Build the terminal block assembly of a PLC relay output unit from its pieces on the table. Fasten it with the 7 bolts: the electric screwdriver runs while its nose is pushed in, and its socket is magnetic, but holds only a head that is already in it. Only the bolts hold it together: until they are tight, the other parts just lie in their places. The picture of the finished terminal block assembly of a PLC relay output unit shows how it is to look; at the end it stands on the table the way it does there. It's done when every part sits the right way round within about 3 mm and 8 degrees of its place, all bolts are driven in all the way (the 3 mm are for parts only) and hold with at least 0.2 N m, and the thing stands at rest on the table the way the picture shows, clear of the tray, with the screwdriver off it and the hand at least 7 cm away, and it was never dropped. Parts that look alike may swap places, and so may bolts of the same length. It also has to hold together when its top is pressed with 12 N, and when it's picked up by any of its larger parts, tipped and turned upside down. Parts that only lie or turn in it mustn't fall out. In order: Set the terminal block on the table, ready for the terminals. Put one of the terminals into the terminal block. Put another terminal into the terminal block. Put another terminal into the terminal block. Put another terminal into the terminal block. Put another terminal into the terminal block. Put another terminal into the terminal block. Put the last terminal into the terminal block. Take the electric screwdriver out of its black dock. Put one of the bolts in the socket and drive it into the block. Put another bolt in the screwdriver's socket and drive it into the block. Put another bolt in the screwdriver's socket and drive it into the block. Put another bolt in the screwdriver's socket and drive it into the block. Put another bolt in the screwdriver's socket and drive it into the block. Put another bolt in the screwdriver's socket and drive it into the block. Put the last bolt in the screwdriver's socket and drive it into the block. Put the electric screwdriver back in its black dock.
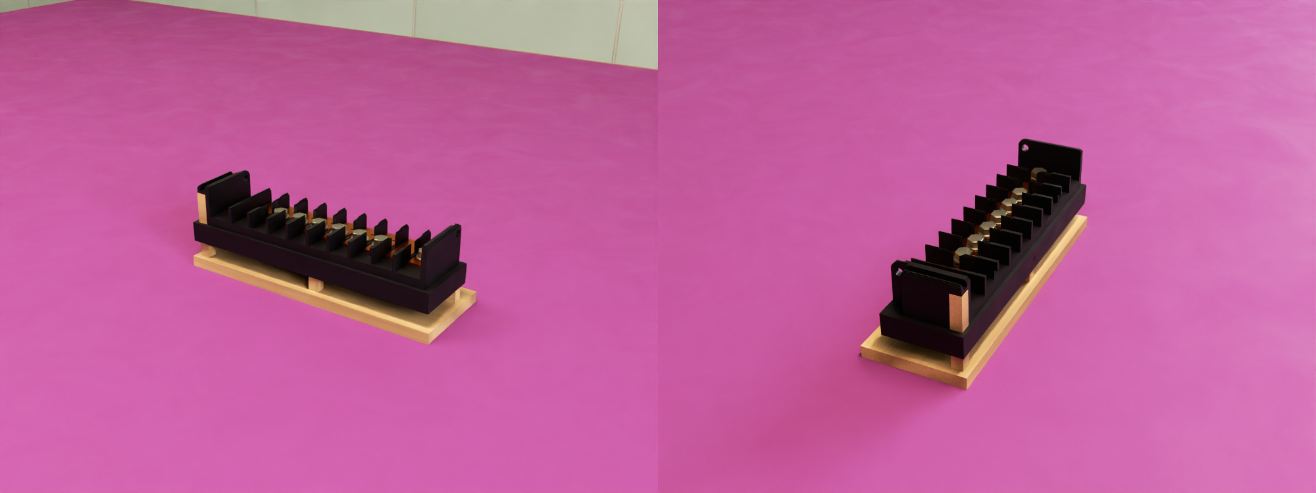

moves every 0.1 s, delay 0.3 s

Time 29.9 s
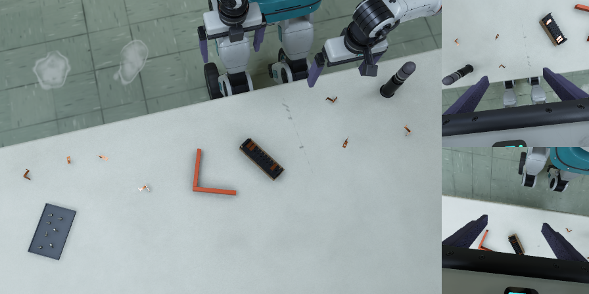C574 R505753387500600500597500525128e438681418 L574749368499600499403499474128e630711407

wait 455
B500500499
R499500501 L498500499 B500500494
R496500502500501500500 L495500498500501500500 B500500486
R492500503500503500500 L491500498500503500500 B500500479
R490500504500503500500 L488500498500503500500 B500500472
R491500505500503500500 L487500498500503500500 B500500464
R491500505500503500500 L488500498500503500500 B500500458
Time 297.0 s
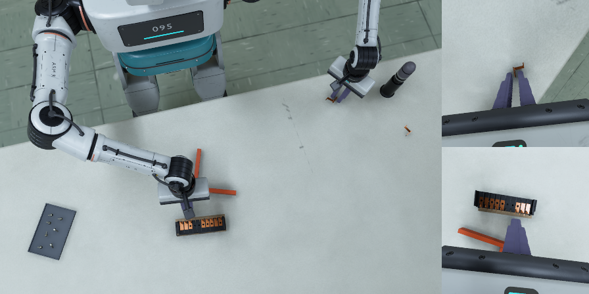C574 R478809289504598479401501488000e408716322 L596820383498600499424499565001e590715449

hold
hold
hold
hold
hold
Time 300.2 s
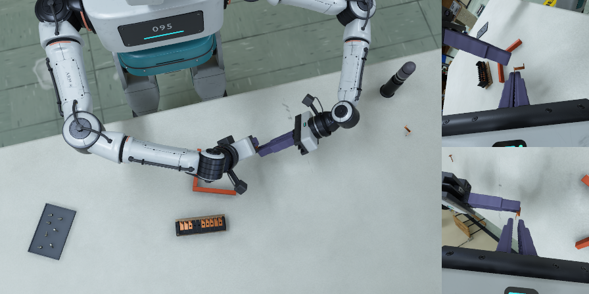C574 R524792336544578544421557477012e421735324 L528800330420556479516554583001e591751421

hold
hold
hold
hold
hold
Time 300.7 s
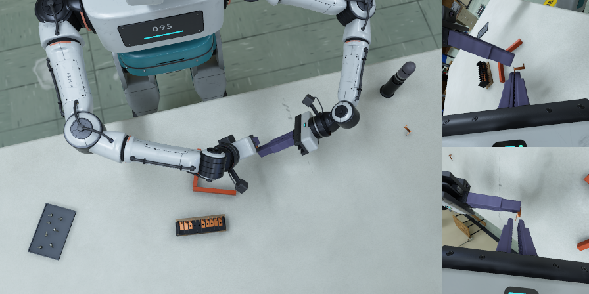C574 R524792337544578544421557477012e422735324 L528800330420556479516554583001e591751421

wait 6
R500501500
R501502500
R502503501
R502505503
R502506503501500499500
R503506503
R503505503500500500500
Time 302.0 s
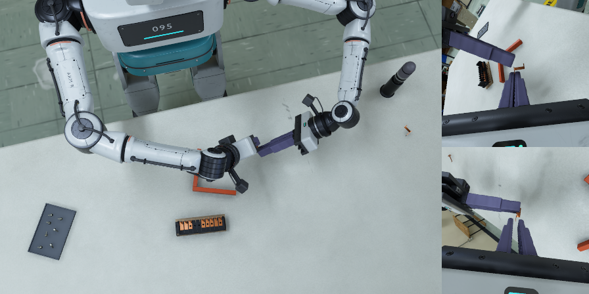C574 R525793337544578544421557477012e422736324 L528800330420556479516554583001e591751421

R503504504e504498501
R502503503
R501502501
hold
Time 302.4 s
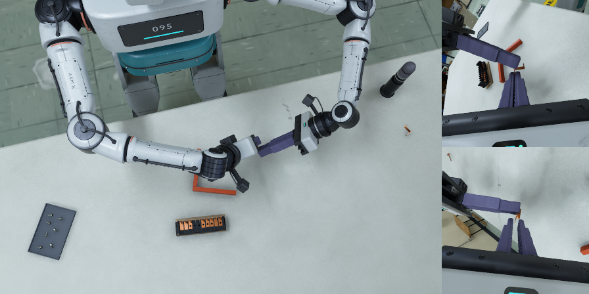C574 R526796339544578545421557478012e423737325 L528800330420556479516554583001e591751421

R500501500
hold
hold
hold
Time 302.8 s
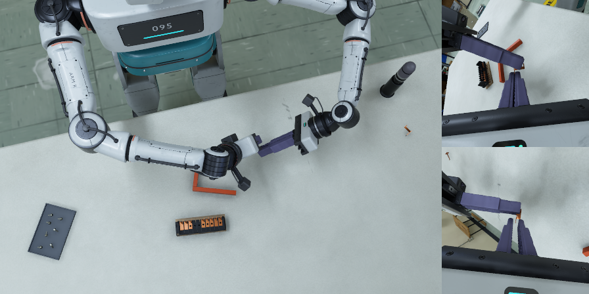C574 R526797339544578545421557478012e423737325 L528800330420556479516554583001e591751421

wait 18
R501500500
hold
hold
hold
R500501499
R500501499500499500488
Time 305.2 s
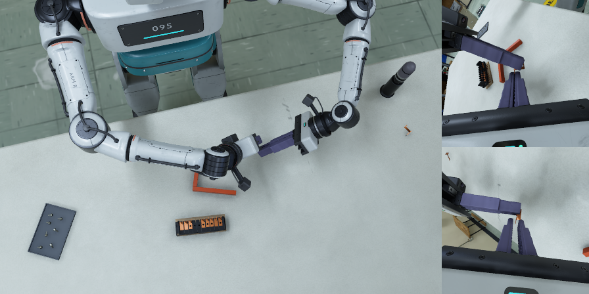C574 R526797339544578545421557478012e424737325 L528800330420556479516554583001e591751421

hold
hold
hold
hold
hold
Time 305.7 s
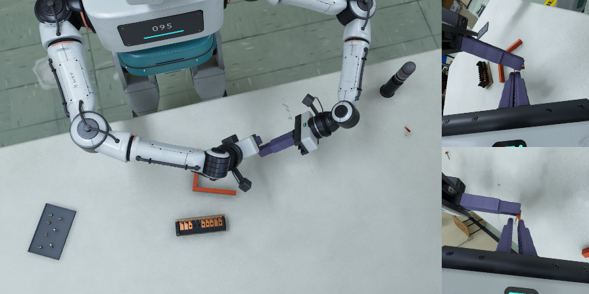C574 R526797339544578545421557477000e424737325 L528800330420556479516554583001e591751421

L500500500500500500514
L500500500500500500513
hold
hold
hold
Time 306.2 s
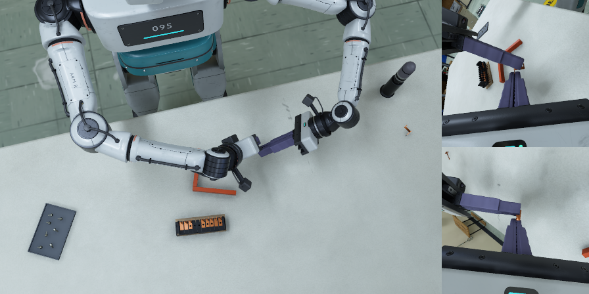C574 R526797339544578545421557477000e424737325 L528800330420556479516554583015e591751421

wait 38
L503498501
L507496502
L512492503
L517489504501500499500
L524489504502498498500
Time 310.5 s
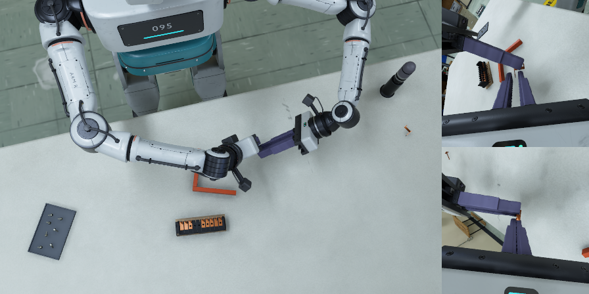C574 R526797339544578545421557477000e424737325 L529800330420556479516554583014e591750421

R499500500 L531492504504496497500
R496501497498501502500 L538499503507493494500
R491502491496502504500 L544505502509491492500
R484505484492502507500 L548508503511489491500
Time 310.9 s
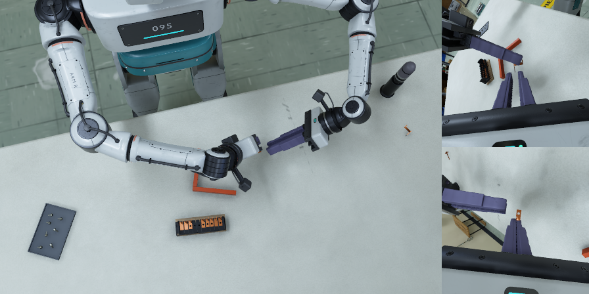C574 R526797339544578545421557477000e424737325 L538796332422558478515552584014e593746424

R478508477489503511500e496479498 L550509505512488490500
R472508471486504512500 L550509506511488490500
R468508466483505513500 L550509506511487490500
R466509465482506513500e493473500 L550508506511487490500
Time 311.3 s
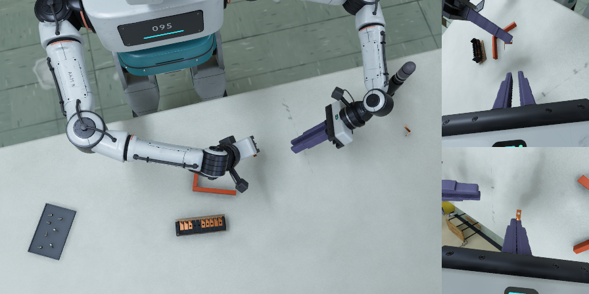C574 R521799334538585537416548475000e422732324 L559798334433570477507537593014e593742426

R467508464482507511500 L551509505510487490500e501496495
R468507463481508509500 L551509505510487490500
R468506462480508508500 L550508506510487490500
R468506461479507507500 L549510508509486490500
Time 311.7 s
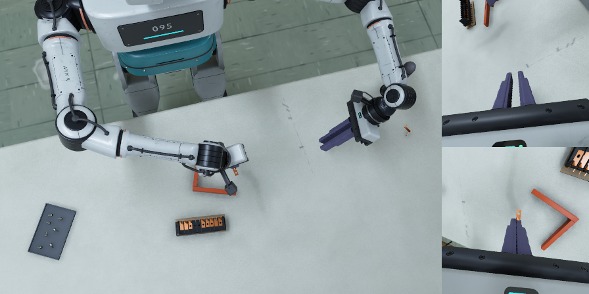C574 R505803317521598507406522473000e419720323 L584802337450584478490519598014e594741425

R469505461479507505500e496482503 L549509508509486489500
R471506465480507503500 L548507509509486489500
R474507469482506502500 L549506509508486489500
R481509476486505501500 L550506510508485489500
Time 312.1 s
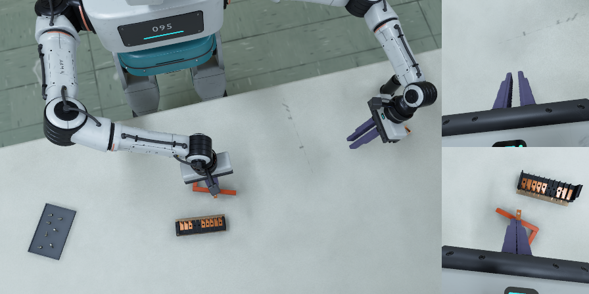C574 R493806302512597478402507479000e415712324 L604806340465592482474509596014e594741421

R488511483490504500500 L551506511508485489500
R493512491495502500500 L549506511507485490500
R497510496498500500500 L545506510506486490500
R499505499 L537505508505489491500
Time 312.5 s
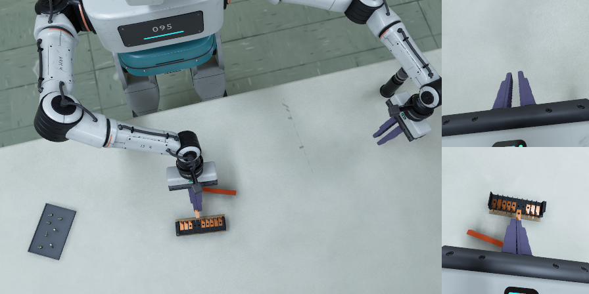C574 R483810289507588453401501488000e415711324 L629809346486598490451502587014e593742415

R500502500 L527503506504492493500
L515502503502496496500
L506501500500498498500
L502501500
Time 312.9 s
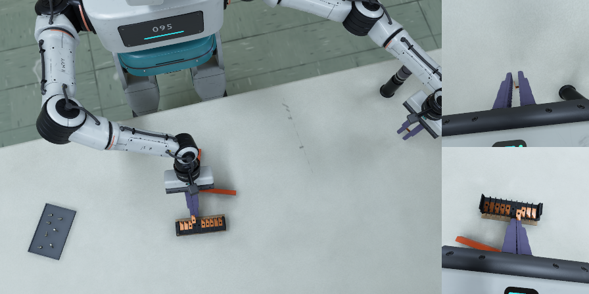C574 R482813288507587451401501488000e415712324 L645810350497600496438502578014e591741406

L501500500500500499500
hold
hold
hold
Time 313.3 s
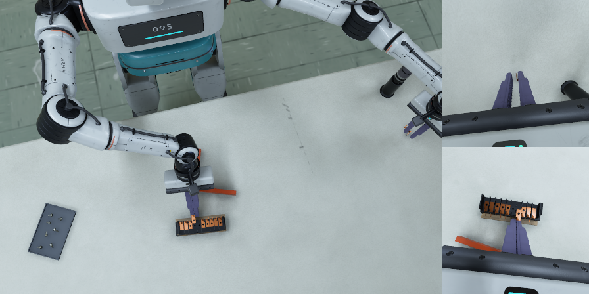C574 R482813288507587451401501488000e415712324 L647811350500600496435503576014e591741406

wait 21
R500501500
R500502499
R501502498
R501502498
R500503499e499507498
